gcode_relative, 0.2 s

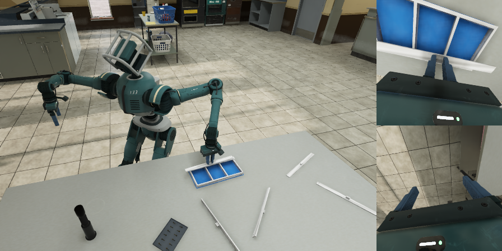R 390 -336 261, 1 0 -100, 64 77 0, 110. L 95 558 74, 0 0 -100, 77 -63 0, 17. Base. Camera 997 914 999, -72 -40 -57, -49 87 0

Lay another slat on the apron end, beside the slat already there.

T2 G91 G1 X-12.9 Y13.5 Z0.4 A-0.2 B-0.3 C-0.7 S0.0
